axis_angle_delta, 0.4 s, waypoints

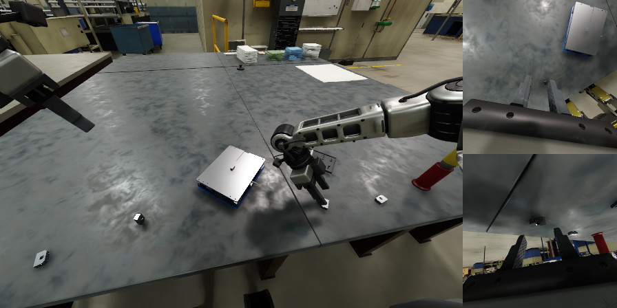R 342 -329 47, -46 -54 -70, 77 -64 0, 51. L 435 219 294, 25 -23 -94, -68 -74 0, 30. Base. Head -10 42. Camera 122 -15 453, 73 -13 -67, -18 -98 0

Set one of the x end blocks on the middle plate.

right position: -0.7 -0.8 -3.3; rotation: -0.18 -0.98 0.00 0.5; gripper: 4.5
base: 0.0 0.0 0.0
